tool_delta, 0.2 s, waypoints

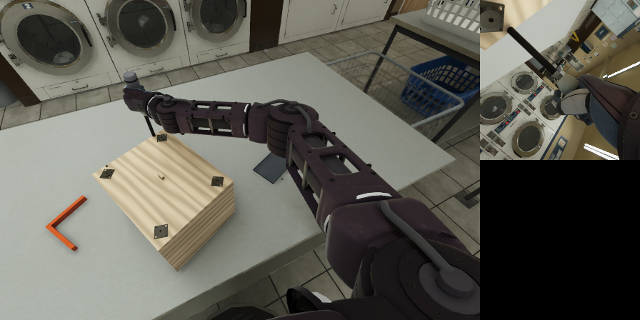R -273 374 548, -18 8 98, -97 12 -19, 0, tips 30 53 86, 17 30 60, 5 28 60, -8 25 56, -18 24 55. Base. Head -26 51. Camera 700, 0 78 62, 100 0 0

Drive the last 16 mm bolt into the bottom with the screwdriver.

R504500500500500500500t499503499i501509484m500508488r498511491l500509484 B500500500 E501500
